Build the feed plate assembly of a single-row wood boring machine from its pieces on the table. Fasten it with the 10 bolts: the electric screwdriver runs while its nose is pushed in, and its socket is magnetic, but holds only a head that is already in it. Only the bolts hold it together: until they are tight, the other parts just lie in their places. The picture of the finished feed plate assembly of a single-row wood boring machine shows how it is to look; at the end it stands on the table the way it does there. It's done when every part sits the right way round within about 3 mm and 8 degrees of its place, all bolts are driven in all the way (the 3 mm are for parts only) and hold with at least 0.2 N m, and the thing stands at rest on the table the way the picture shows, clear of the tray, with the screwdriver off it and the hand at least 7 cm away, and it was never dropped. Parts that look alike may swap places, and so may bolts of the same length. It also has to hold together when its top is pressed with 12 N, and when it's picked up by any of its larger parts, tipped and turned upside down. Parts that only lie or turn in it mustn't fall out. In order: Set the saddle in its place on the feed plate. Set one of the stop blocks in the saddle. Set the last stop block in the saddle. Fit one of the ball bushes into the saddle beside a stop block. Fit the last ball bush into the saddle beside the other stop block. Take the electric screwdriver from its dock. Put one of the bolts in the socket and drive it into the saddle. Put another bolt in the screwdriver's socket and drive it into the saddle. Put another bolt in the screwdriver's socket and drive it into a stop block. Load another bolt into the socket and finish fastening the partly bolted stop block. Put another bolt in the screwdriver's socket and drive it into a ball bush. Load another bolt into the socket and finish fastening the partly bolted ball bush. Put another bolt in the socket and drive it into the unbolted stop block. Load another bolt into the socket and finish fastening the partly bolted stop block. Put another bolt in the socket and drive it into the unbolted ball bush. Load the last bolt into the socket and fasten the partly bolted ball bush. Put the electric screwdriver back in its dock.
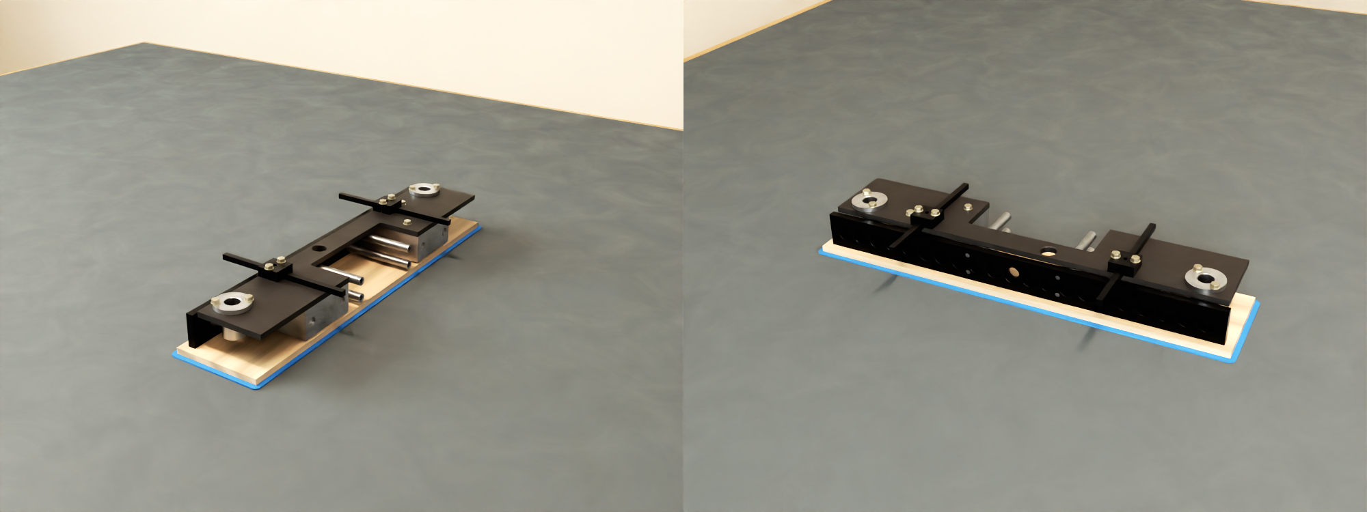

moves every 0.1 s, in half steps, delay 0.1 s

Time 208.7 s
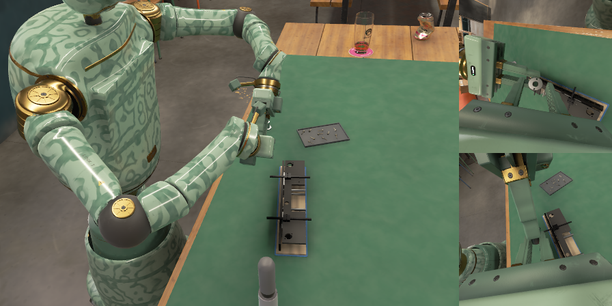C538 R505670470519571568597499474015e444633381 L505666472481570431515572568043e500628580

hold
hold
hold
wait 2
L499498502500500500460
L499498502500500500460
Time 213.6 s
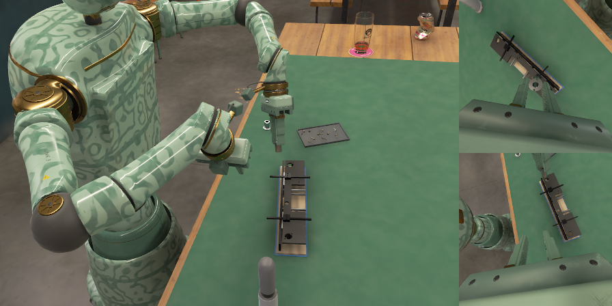C538 R488655432513590542596499474031e423614365 L522678488506594467459533585026e503614576

R448486409468500510500 L534534538528456497500
R448484409468500510500 L523536526520470498500
R451484408468500510500 L510540513510486498500
R451484408468498510500 L502544504
R454486414470498509500 L500542500
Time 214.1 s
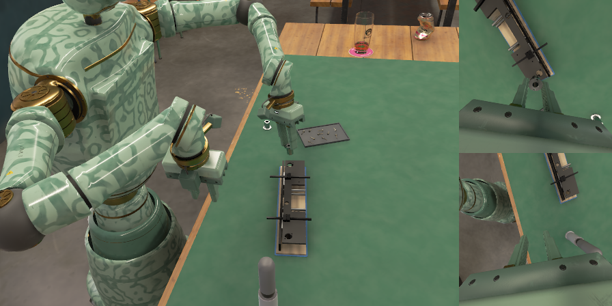C538 R474651407505599515597499474031e410608362 L527689494513598484440521577026e505615571

R461488424474500507500 L500536500
R471492448481500508500 L499524502
R481494469488500506500 L499514502
R493496486
hold
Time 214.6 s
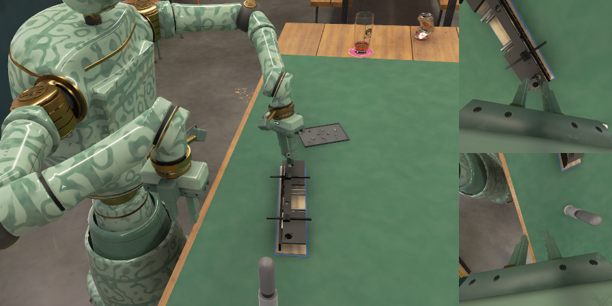C538 R467649394501600501597499474031e404606361 L527695494513598484440521577026e504619570

hold
hold
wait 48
L499502502500498500500
L499506502501496498500
L500508500
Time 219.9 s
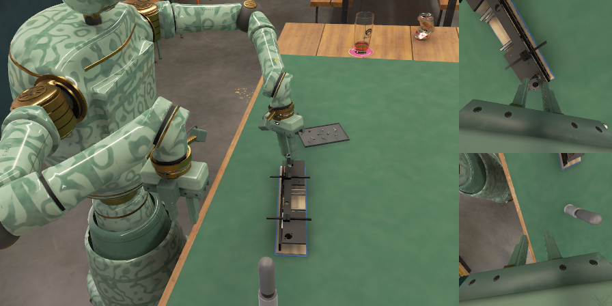C538 R467649394500600500597500474031e404606361 L527696494514598484439521576026e504619570

L498506499
L497504500
L497504500
L499502502
L499502502
L497502503
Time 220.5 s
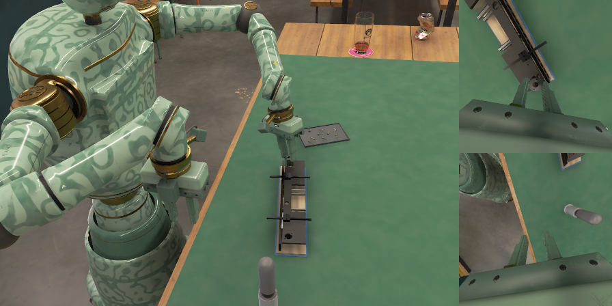C538 R467649394500600500597500474031e404606361 L527697494514598484439521576026e504620570

L496502505
hold
L497500503
L496500502502500501500
hold
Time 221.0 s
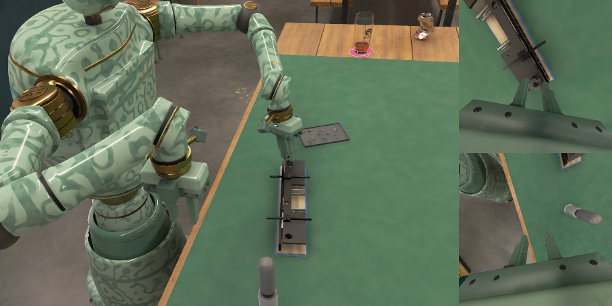C538 R467649394500600500597500474031e404606361 L527697495514598484439521576026e504620570

L499502502505500504500
L499502502508500506500
L498502499511500509500
L500502497514500511500
L501504498515500513500
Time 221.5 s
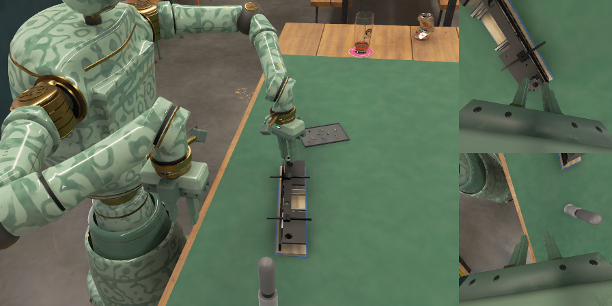C538 R467649394500600500597500474031e404606361 L527698494508599492437511577026e505619565

L503504497517500511500
L503504497514500509500
L501504498
L500506500
L500508500
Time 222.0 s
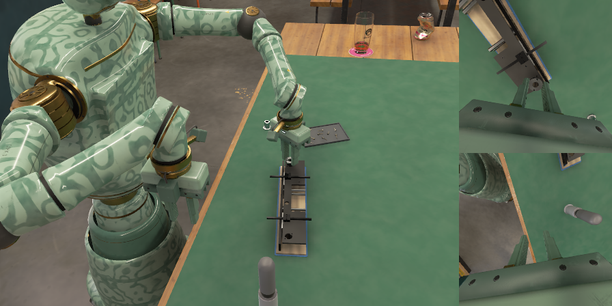C538 R467649395500600500597500474031e404606361 L528699494501600501437500578026e506620558

L500510500
L500510500
L500508500
L500506500
L500506500
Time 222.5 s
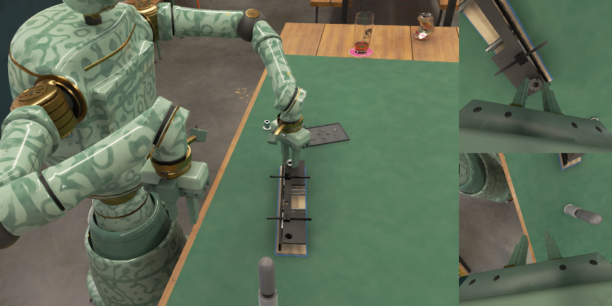C538 R467649394500600500597500474031e404606361 L528702494501600501437500578026e506621557

L500506500
hold
hold
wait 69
L500498500500500500514
L498498499500500500511
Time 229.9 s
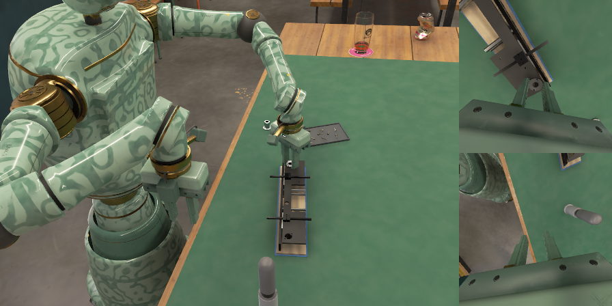C538 R467649394500600500597500474031e404606361 L528702494501600501437500578026e506622557

hold
L499498502
hold
L499492502
L500484500
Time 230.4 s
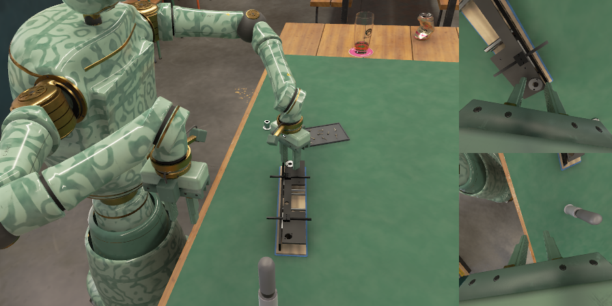C538 R467649394500600500597500474031e404606361 L528702494501600501437500578037e506621558

L499470502
L497458503e503468505
L496456515
L492462532500502500503
L487472557
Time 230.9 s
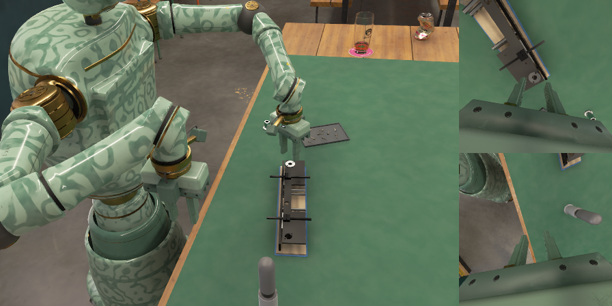C538 R467649394500600500597500474031e404606361 L527693496502600501437500578038e506614563

L482484579500504503494
L478490590500506503500
L477492595
L477494595500504500500
L477494595500506503500
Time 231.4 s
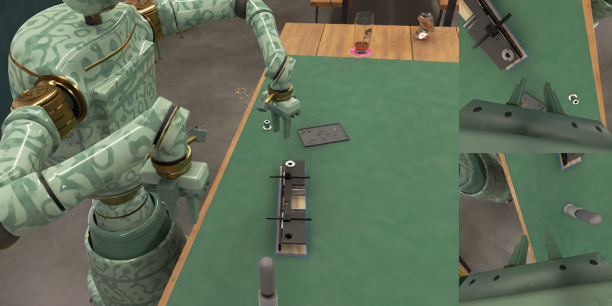C538 R467649394500600500597500474031e404606361 L522689518501600500440501580034e500611587

L478492596500506503500
L480492594502504501503
L480494594502504501500
L481498590502504501497
L485506575502504501500
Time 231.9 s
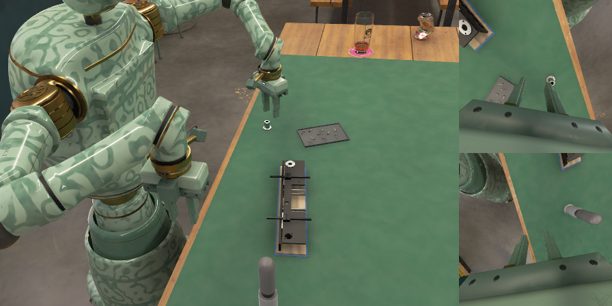C538 R467649394500600500597500474031e404606361 L517687544501600500444501583036e485611609

L490518556
L498532534
L503542515500502500500
L505546507
L506544505500500500500
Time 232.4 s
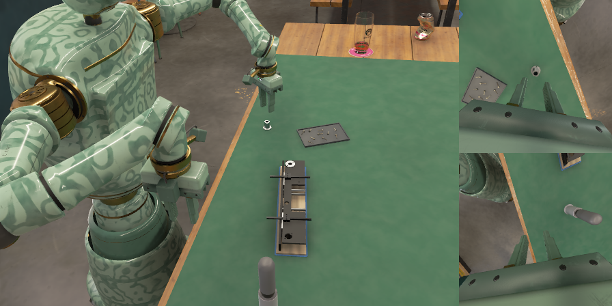C538 R467649394500600500597500474031e404606361 L515695555500600500446500584032e480615613

L505532504
L503520503
L500510500
hold
L499500502
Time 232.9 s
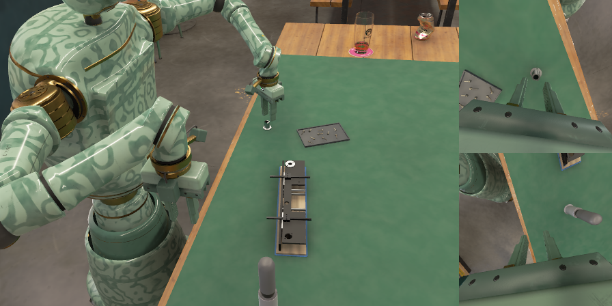C538 R467649394500600500597500474031e404606361 L516702555500600500446500584032e482617612

hold
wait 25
L498502499
L497506497
L495508496
L495510496
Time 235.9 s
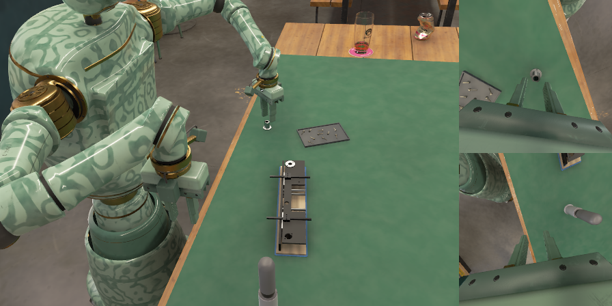C538 R467649394500600500597500474031e404606361 L516703555500600500446500584032e482618612

L494510495
L494508495
L494508498
L496508499
L498510499
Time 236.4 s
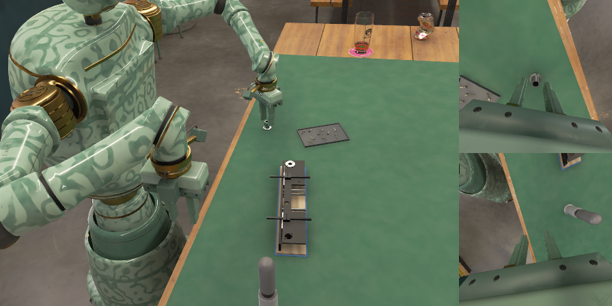C538 R467649394500600500597500474031e404606361 L515705554500600500446500584032e482619611

L500510500
L499510502
L499508502
L500506500
L498504499
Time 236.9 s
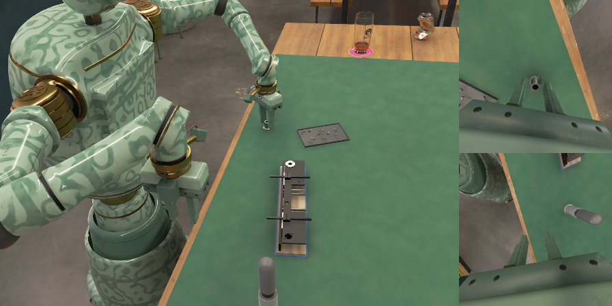C538 R467649394500600500597500474031e404606361 L515708554500600500446500584032e483620610

L498502499
hold
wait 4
L500498500500500500467
hold
hold
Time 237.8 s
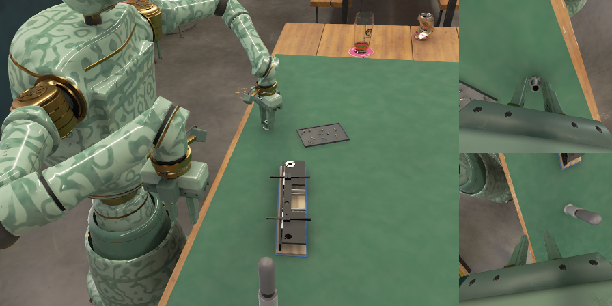C538 R467649394500600500597500474031e404606361 L515708554500600500446500584017e483620610

hold
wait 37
L499492502
L499482502
L499468502
L500456500
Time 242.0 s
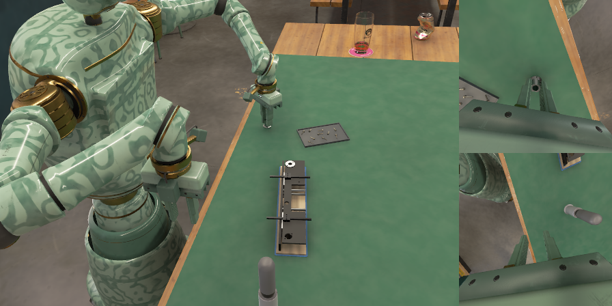C538 R467649394500600500597500474031e404606361 L515705554500600500446500584017e482618611

L499450494497500500500
L499448486493498502500
L495456465484492507500e502482501
R499500502500500500504e500494500 L493464442473486511500
R507504511507500498500 L491470423463482517500
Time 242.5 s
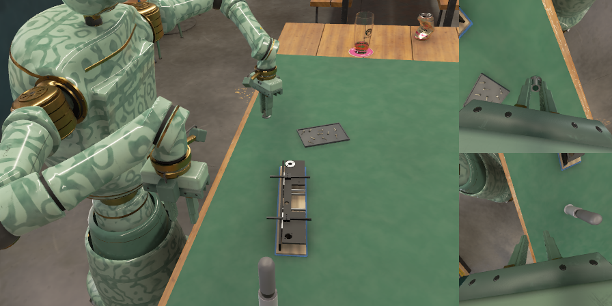C538 R467649395500600500597500474035e404606361 L514692546496599487441508580017e481614612

R514508527521500494500 L487472409456478519500
R528518551537500489500 L486474403452478520500
R540524571554500485500 L489474403453478523500
R548528586566500482500 L489474403451478525500
R552528589570500480503 L489472406454480525500
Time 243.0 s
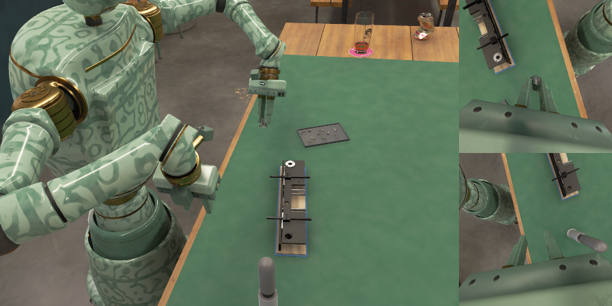C538 R476655410510591539597500474035e404611360 L510685520483583446423523559017e484618610

R550526590572500479500 L489470406454482527500
R552522589573502477500 L488468405455484530500
R553522587573502477500 L488468407455484530500
R552522581572502479504 L489470409456486531500
R549520579569502479500e534600531 L488470410457488534500e503578461
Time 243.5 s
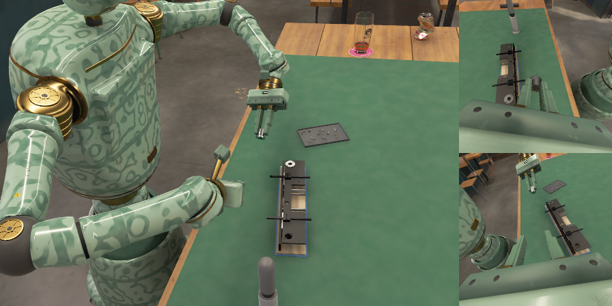C538 R490662435523544587597499475042e410627363 L507676495475548416409518538017e488629602

R546518576565502481500e529638552 L488468413457490534500e493596458
R538514570553504486500e522636565 L489468419458492533500e485602452
R531510564539504490500 L491470423461492532500e480602442
R524504559523502493500e521572553 L493476435467494527500e475586446
R518502554e517550542 L494484457478496518500e476564457
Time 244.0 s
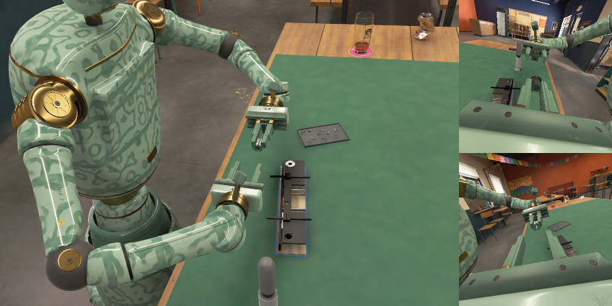C538 R501665454527501596596499473042e417656378 L505668473472507404404501528017e485654588

R510500542 L495492478488498508500
R506498528e508520519 L496498492
R504498514 L498500499499500502500
R501500506 L500500500
hold
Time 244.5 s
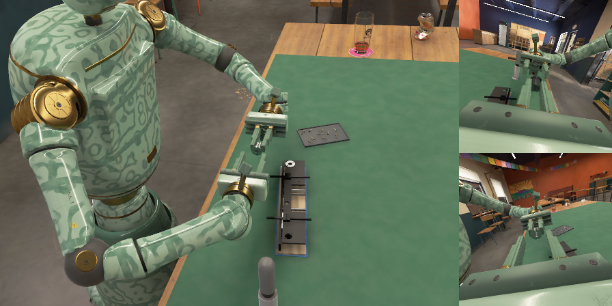C538 R503665460527500596596499473042e419661382 L504667470473500404404499527017e483659585

hold
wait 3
B502504500
B506514500
B511527500
B515538501
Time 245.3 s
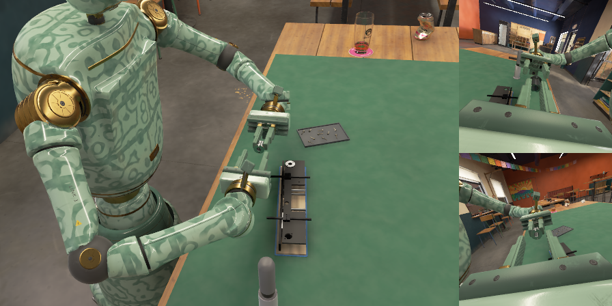C538 R506665465527500596596499473042e423661387 L508667475473501404404499527017e487659590

B519547501
B521552500
B521553500
B520551501
B519546501
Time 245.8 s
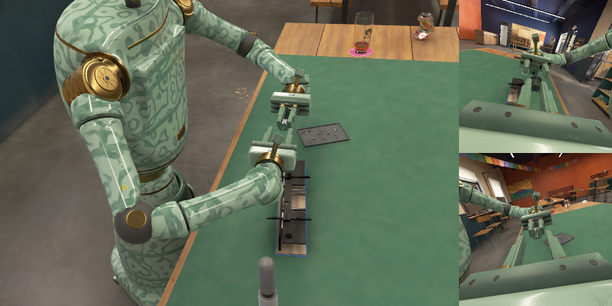C538 R525665490527500596596499473042e442661411 L527667499473500404404499527017e505659614

B515536500
B510524500
B504511500
hold
hold
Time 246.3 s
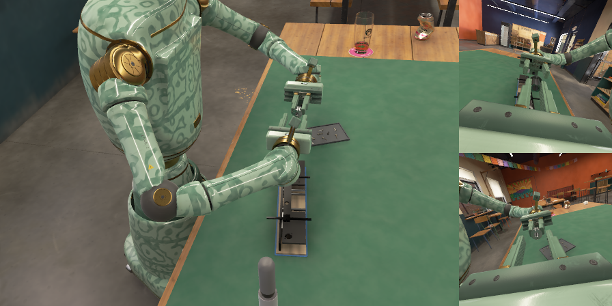C538 R532665499527500596596499473042e449661421 L534667509473500404404499527017e512659624

hold
hold
hold
hold
hold
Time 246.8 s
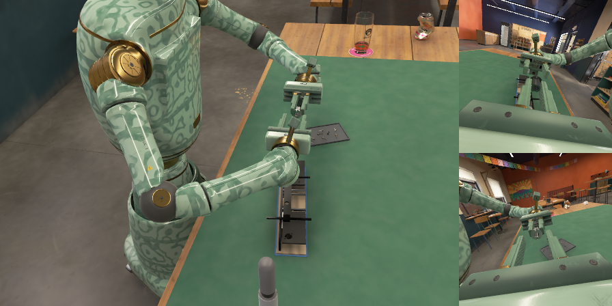C538 R532665499527500596596499473042e449661421 L534667509473500404404499527017e512659624

hold
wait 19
R499502504
R501502508500502500500
R502504510e498512512
R502504510
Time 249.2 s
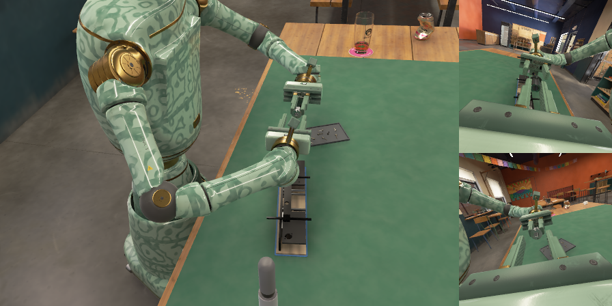C538 R532666500528500596596499472042e449662422 L534667509473500404404499527017e512659624

R501506508
R501506508e500514513
R502504510
R502502510e501512514
R502502510
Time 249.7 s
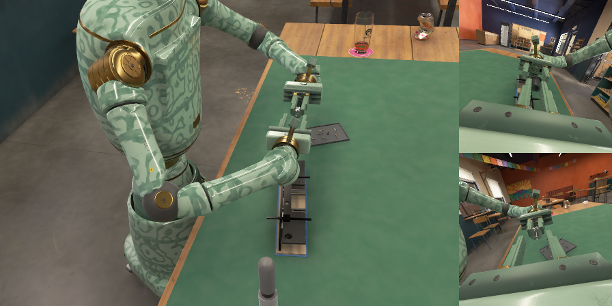C538 R533667503528500596596499472042e449665425 L534667509473500404404499527017e512659624

R501500511
R501500511
R502500510
R502500510
R502498510
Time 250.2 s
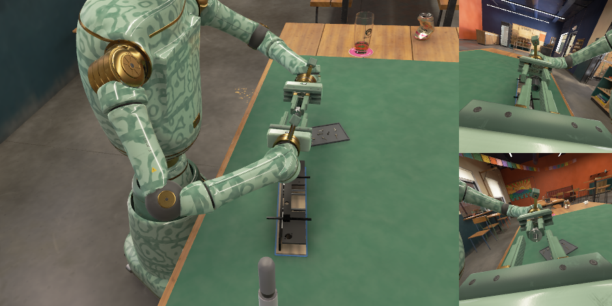C538 R534668505528500596596499472042e451666427 L534667509473500404404499527017e512659624

R501498508
hold
hold
hold
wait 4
R499498502500500500460
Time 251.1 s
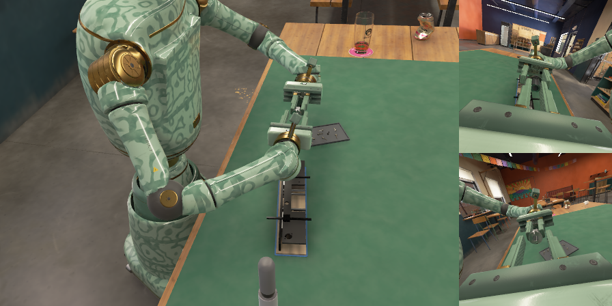C538 R534668507528500596596499472042e451666428 L534667509473500404404499527017e512658624

R499498502500500500460
R500500500500500500490
R500500500500500500490
R500498500500500500490
hold
hold
R499500502
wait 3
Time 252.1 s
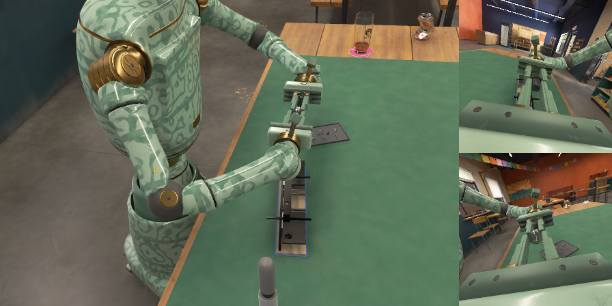C538 R534667507528500596596499472027e451667428 L534667509473500404404499527017e512658624

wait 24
L498498499500500500516
hold
hold
hold
hold
hold
L500500503
L502500510
L505500519e491506511
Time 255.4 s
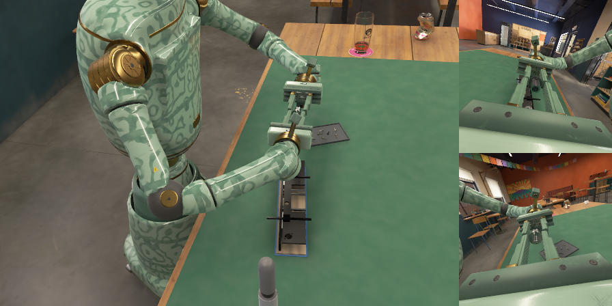C538 R534668507528500596596499472027e451667428 L534667509473500404404499527033e512658624

L508500535
R500498497 L509500549e478506526
R497500487493500505500 L512500559505500497500e475504531
R494506472486498511500 L509502564512502492500e478494536
R491510451478498521500 L507506573525504482500e485474547
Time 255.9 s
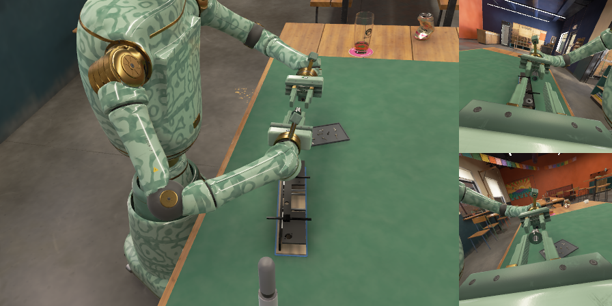C538 R534668505527505596596501472027e451663424 L537668521473504404404500527033e506659632

R489514431470496530500 L505512579540504473500
R486516419464498535500 L503514588551506466500
R484518412461500535500 L502512595555508465500
R484516409460500537500 L502510599558510464500
R485516411458502536500 L500510598559514466500
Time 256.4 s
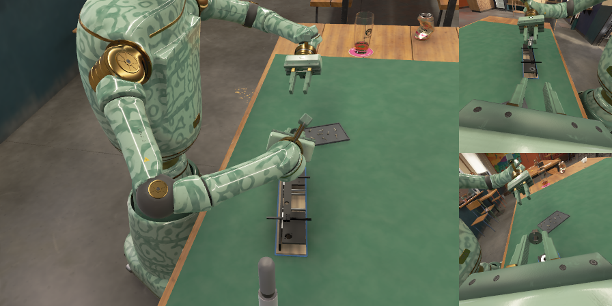C538 R530673484520541589593521470027e451644411 L538671545476550417407514535033e506639649

R487516409459506534500 L503510598561516467500
R485516408458508533500 L503508601559518468500
R485516408456508531500 L505506602560518471500
R485514408455510530500 L506506603560520474500
R485514405455512530500 L506504603560520477500
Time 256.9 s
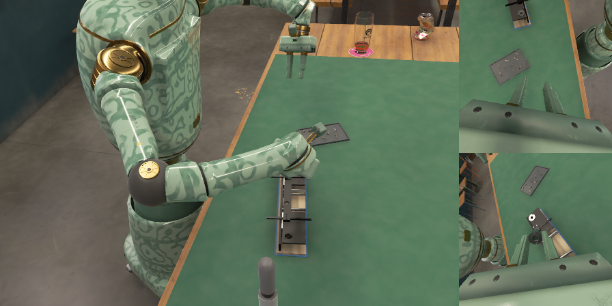C538 R526677458506576564581534452027e452631406 L539673573489591460419515557033e504625655

R483512404454512527500 L504502593556520482500
R483512404453514526500 L503500572545516485500
R483512406454514522500 L502500545529510490500
R488516420459512518500 L501500521514506496500
R491522438469510513500 L498500506506502499500
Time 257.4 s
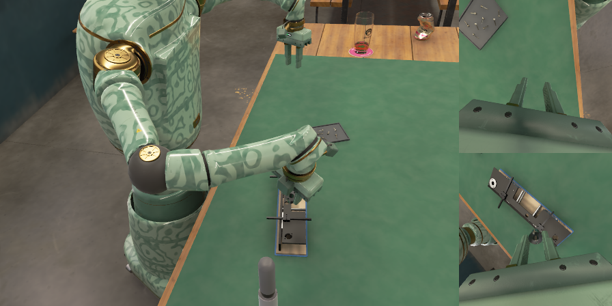C538 R522680432492596528566526429027e455623405 L541674593500600499429501571033e504622656

R495532465481506508500
R496540486492502504500 L498500499
R498542496
R498540499
R499530502
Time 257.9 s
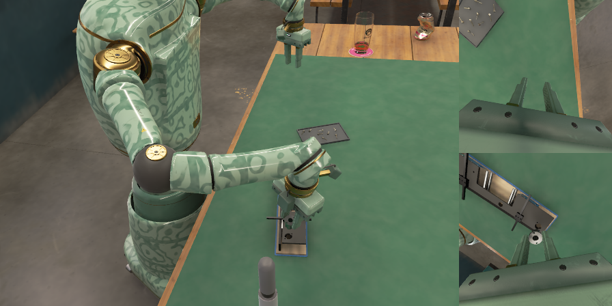C538 R521691425487598516561521424027e456627407 L541674593500600500430500571033e504622655

R499518502
R499508502
hold
hold
R500498500
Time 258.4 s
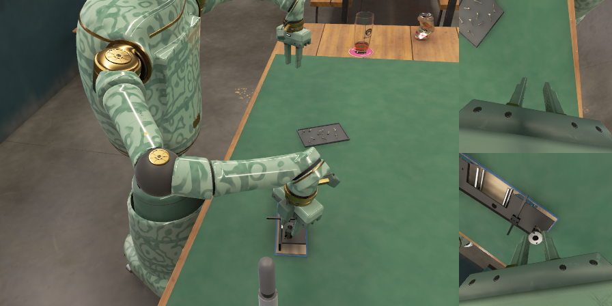C538 R521694425488598516561520424027e456628407 L541674593500600500430500571033e504622655

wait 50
R497500500499500502500
R497506500
R497510500
R497508500 L500498500
R500506500
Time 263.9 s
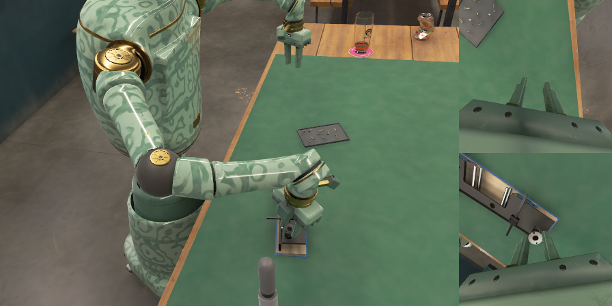C538 R520696425487598516561521424027e457629407 L541674593500600500430500571033e504622655

R500504500
R500504500
hold
R501502498
hold
R501502496
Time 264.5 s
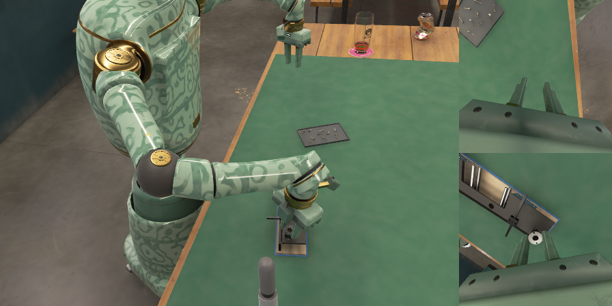C538 R520697425487598516561521424027e457629408 L541674593500600500430500571033e504622655

R501502496
R503502497
R503500497
hold
R500502497495500496500
